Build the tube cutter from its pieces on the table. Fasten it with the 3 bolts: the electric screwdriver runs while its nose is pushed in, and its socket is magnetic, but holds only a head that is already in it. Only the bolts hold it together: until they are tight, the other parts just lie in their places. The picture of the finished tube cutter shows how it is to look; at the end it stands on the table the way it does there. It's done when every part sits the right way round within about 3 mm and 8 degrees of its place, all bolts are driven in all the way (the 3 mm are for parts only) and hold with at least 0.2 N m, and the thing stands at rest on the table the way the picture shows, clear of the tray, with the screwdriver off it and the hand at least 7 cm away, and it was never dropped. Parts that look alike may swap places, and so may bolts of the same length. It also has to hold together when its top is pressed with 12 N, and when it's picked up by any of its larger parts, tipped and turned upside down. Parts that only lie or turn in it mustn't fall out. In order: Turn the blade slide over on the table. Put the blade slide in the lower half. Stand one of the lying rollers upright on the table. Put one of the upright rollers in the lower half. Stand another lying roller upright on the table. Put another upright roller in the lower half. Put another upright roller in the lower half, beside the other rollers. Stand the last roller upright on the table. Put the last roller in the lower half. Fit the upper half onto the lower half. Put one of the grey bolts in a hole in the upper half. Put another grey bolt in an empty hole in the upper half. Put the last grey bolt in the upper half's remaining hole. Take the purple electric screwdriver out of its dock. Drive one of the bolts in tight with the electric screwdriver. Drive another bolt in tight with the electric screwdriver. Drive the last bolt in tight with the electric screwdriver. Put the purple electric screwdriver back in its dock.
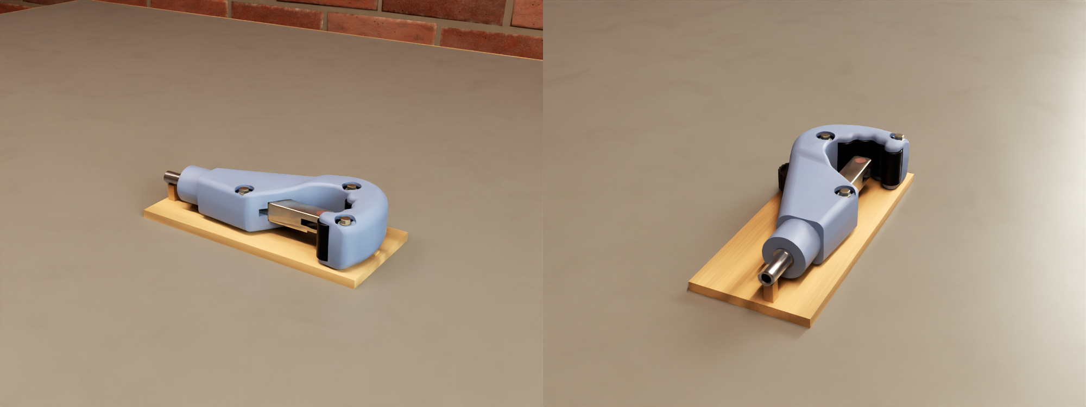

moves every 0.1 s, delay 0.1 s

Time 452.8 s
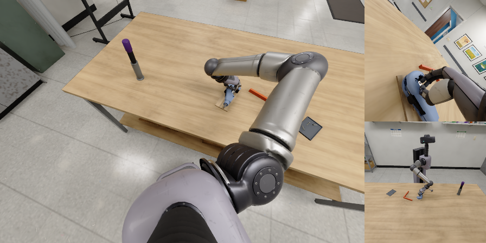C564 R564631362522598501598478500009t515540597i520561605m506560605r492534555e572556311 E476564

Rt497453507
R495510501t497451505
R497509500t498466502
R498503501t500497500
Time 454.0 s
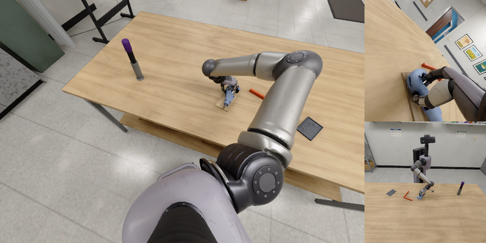C565 R561633362521598500598479501032t513518605i520563606m506561605r492534555e570557312 E476564

R501500499
R501497500i499495499
R500494500
R500488499
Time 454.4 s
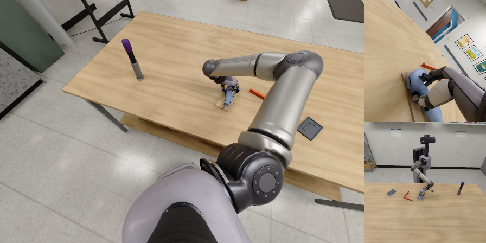C565 R562633362521598500598479501031t513517605i520561606m505560605r492534555e571556311 E476564

R500482498i500496499
R501480498m501500500
R501482499i501501500
R501489499i500503501
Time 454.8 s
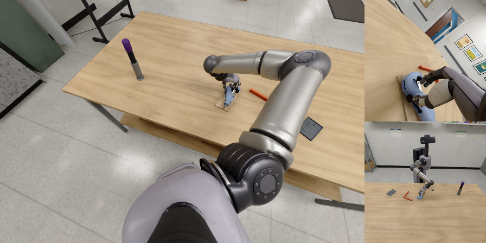C565 R562627361521598500598479501029t513518605i520558605m505560605r492534555e573555310 E476564

hold
R500498499
hold
hold
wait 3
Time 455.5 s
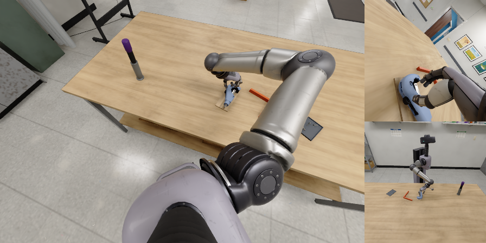C565 R562626361521598500598479501030t513518605i520561606m506560605r492534555e573554309 E476564

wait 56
R499497499
R499494499
R499488499
R500482500
R500480500
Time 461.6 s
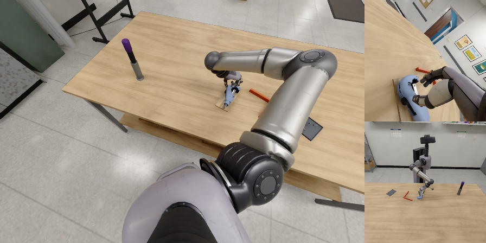C565 R562622361521598500598479501030t513518605i520561606m506560605r492534555e574553308 E476564

R500483499e501492496
R500489498
hold
hold
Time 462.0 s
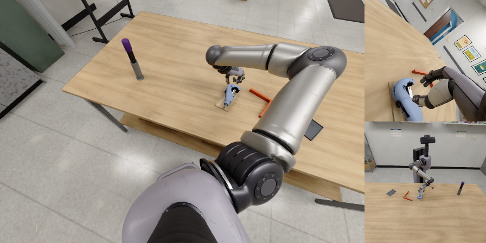C565 R563618361521598500598479501030t513518605i520561606m506560605r492534555e575551307 E476564

hold
R499499500
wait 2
Rt499499500i500502500m499499499
Rt500492501i499511501m499489493
Rt500482501i497520501m499480479
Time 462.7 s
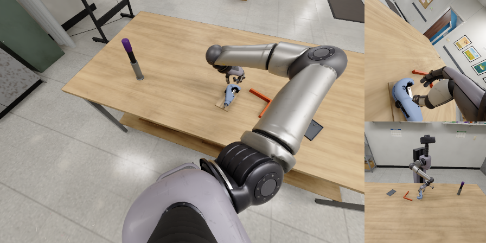C565 R563618361521598500598479501032t513516605i519564606m505557603r492534555e574551307 E476564

Rt500476499i495521499m500480468
Rt500479497i495518497m501487469
Ri496510497m501495481
Rm500499490
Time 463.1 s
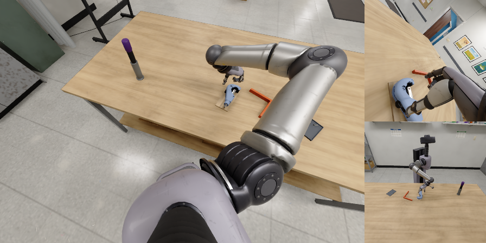C565 R563618361521598500598479501058t513492604i514588604m505536568r492534555e574551307 E476564

Rm500500494
hold
hold
B500500494
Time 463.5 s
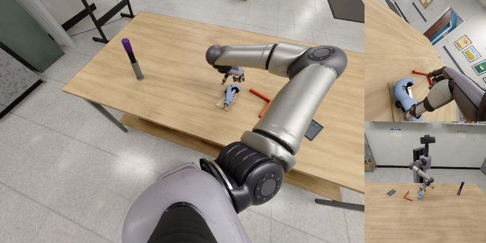C565 R563618361521598500598479501061t513489603i513589604m505536562r492534555e574551307 E476564

B501499484
B502498472
B502497461
B503497451
